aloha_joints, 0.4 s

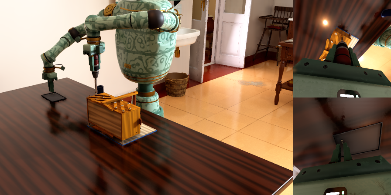R joints 48 52 -64 81 90 -86 55, 461 -381 35, 0 -1 -100, 7 100 -1, 10. L joints 108 33 -104 93 -110 99 -48, 502 162 303, 0 0 -100, -97 -26 0, 35. Torso joints 370. Base. Camera 1432 1478 757, -65 -67 -36, -72 70 1
[1.891, 0.581, -1.817, 1.626, -1.918, 1.730, -0.830, 0.32, 0.837, 0.916, -1.118, 1.406, 1.565, -1.505, 0.962, 0.09, 0.370, 0.000, 0.000, 0.000]

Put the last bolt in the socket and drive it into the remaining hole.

[1.892, 0.583, -1.817, 1.630, -1.918, 1.731, -0.829, 0.23, 0.823, 0.888, -1.118, 1.356, 1.544, -1.475, 1.041, 0.09, 0.370, 0.000, 0.000, 0.000]
